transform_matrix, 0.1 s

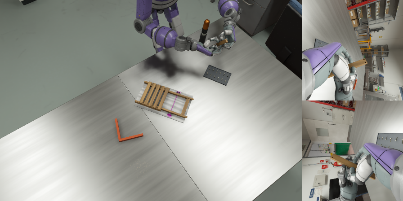R 481 7 194, 18 94 30, 86 -1 -51, 6, tips 17 32 106, 18 62 107, 6 45 65, -10 42 58. L 494 -11 215, 12 -97 21, -86 0 50, 6, tips 18 -32 107, 18 -61 108, 7 -45 63, -10 -44 55. Base. Camera 965 -739 1100, -39 22 -89, 54 84 -3
right matrix: 0.473 0.863 0.180 0.481 -0.348 -0.006 0.938 0.007 0.810 -0.506 0.297 0.194; gripper: 0.006; thumb: 0.017 0.032 0.106; index: 0.018 0.062 0.107; middle: 0.006 0.045 0.065; ring: -0.010 0.042 0.058
left matrix: 0.490 -0.864 0.117 0.494 0.240 0.004 -0.971 -0.011 0.838 0.504 0.210 0.215; gripper: 0.006; thumb: 0.018 -0.032 0.107; index: 0.018 -0.061 0.108; middle: 0.007 -0.045 0.063; ring: -0.010 -0.044 0.055
base: 0.000 0.000 0.000

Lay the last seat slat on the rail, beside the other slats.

right matrix: 0.473 0.862 0.180 0.481 -0.347 -0.005 0.938 0.007 0.810 -0.506 0.297 0.194; gripper: 0.000; thumb: 0.017 0.040 0.103; index: 0.019 0.053 0.103; middle: 0.006 0.045 0.064
left matrix: 0.490 -0.864 0.118 0.494 0.241 0.004 -0.971 -0.011 0.838 0.504 0.210 0.215; gripper: 0.000; thumb: 0.018 -0.037 0.105; index: 0.019 -0.057 0.106; ring: -0.010 -0.043 0.056
